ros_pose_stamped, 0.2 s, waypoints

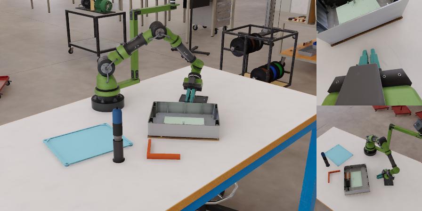R 308 284 38, 35 -68 -64, -89 -46 0, 11. Camera 1523 -1155 803, -65 65 -39, 71 71 0
pose: {position: {x: 0.3079, y: 0.2837, z: 0.0377}, orientation: {x: 0.774, y: -0.472, z: 0.362, w: 0.218}}
gripper: {position: 0.0113}

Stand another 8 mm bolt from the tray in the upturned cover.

pose: {position: {x: 0.3080, y: 0.2837, z: 0.0272}, orientation: {x: 0.769, y: -0.480, z: 0.359, w: 0.223}}
